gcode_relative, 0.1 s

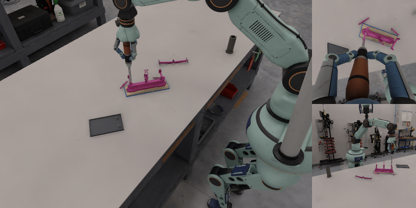R 600 172 235, 1 3 -100, -77 -64 -3, 22, tips 0 -25 145, 15 7 144, -14 6 144. Base. Camera -13 787 836, 42 -55 -73, -80 -60 -1

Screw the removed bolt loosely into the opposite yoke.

G91 G1 X0.0 Y0.0 Z-1.5 A0.0 B0.0 C0.0 S6.7
